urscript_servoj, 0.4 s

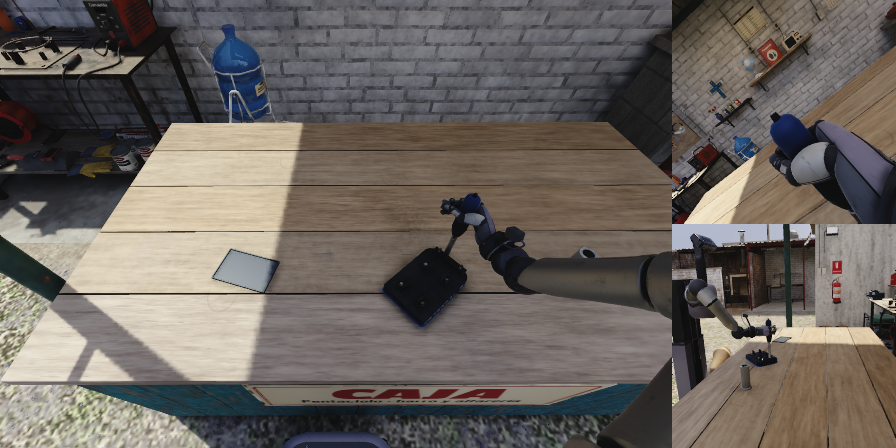R joints 122 55 8 99 -74 54 92, 571 -244 202, 50 87 -1, 86 -50 -3, 0, tips 12 40 101, 17 39 104, 4 39 102, -10 37 100. Torso joints 754. Base. Head 0 50. Camera 128 -3 662, 64 0 -77, 0 -100 0
servoj([2.1299, 0.9514, 0.1357, 1.7325, -1.2849, 0.9380, 1.6066])
rq_move(255)
set_thumb([0.012, 0.040, 0.101])
set_index([0.017, 0.039, 0.104])
set_middle([0.004, 0.039, 0.102])
set_ring([-0.010, 0.037, 0.100])
set_torso([0.754])
set_base([0.000, 0.000, 0.0000])
set_head([-0.0005, 0.8712])

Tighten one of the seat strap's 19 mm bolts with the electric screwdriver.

servoj([2.1202, 0.9468, 0.1398, 1.7288, -1.2809, 0.9401, 1.6025])
set_thumb([0.023, 0.062, 0.089])
set_index([0.016, 0.013, 0.086])
set_middle([0.004, 0.034, 0.099])
set_base([0.000, 0.000, 0.0001])
